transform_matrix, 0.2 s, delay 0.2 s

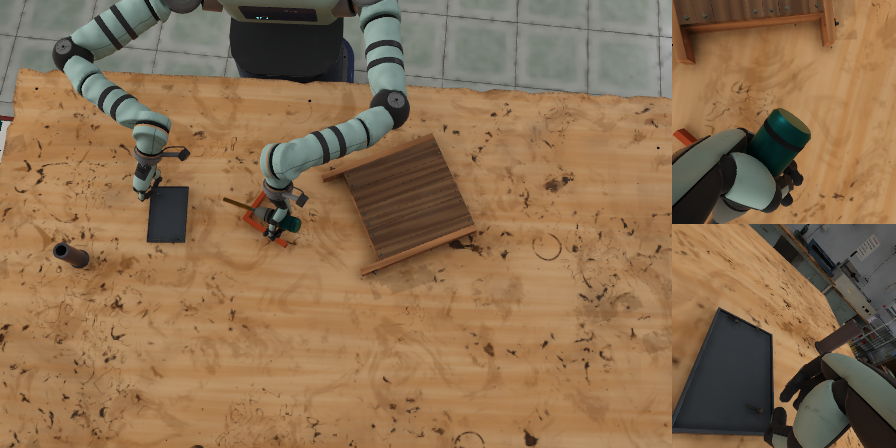R 598 -301 32, 0 1 -100, 86 -51 -1, 2, tips 14 29 90, 15 50 92, 5 36 63. L 733 15 152, 83 -39 -39, 30 -27 92, 0, tips 14 -45 98, 21 -40 102, 4 -31 98. Base. Camera 1037 172 1466, -25 -1 -97, -4 100 1
right matrix: 0.512 0.859 -0.001 0.598 0.859 -0.512 0.008 -0.301 0.006 -0.005 -1.000 0.032; gripper: 0.002; thumb: 0.014 0.029 0.090; index: 0.015 0.050 0.092; middle: 0.005 0.036 0.063
left matrix: 0.465 0.301 0.833 0.733 0.879 -0.267 -0.394 0.015 0.104 0.915 -0.389 0.152; gripper: 0.000; thumb: 0.014 -0.045 0.098; index: 0.021 -0.040 0.102; middle: 0.004 -0.031 0.098
base: 0.000 0.000 0.000

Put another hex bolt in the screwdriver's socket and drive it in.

right matrix: 0.455 0.891 -0.003 0.603 0.891 -0.455 0.000 -0.291 -0.002 -0.002 -1.000 0.006; index: 0.015 0.050 0.091; middle: 0.005 0.037 0.062
left matrix: 0.465 0.304 0.831 0.732 0.880 -0.266 -0.394 0.016 0.101 0.915 -0.392 0.153; thumb: 0.019 -0.056 0.093; index: 0.016 -0.031 0.098; middle: 0.003 -0.028 0.096
